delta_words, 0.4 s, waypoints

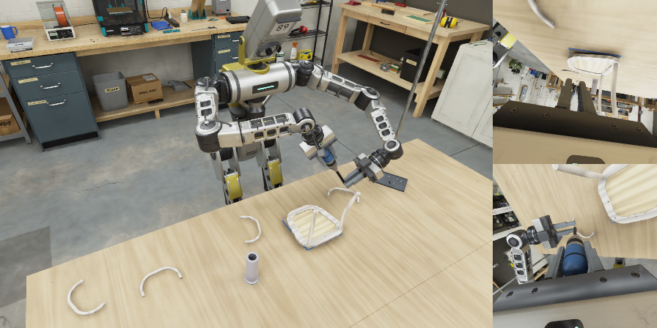R 297 650 900, 55 82 18, -77 58 -26, 35. L 394 782 930, -78 57 -26, 32 0 -95, 13. Base. Camera 907, 1 60 80, 100 -2 0

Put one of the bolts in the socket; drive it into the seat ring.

R right 1 tipaway 0 close 10 L right 5 down 2 away 3 tipaway 0 open 1 B500500500
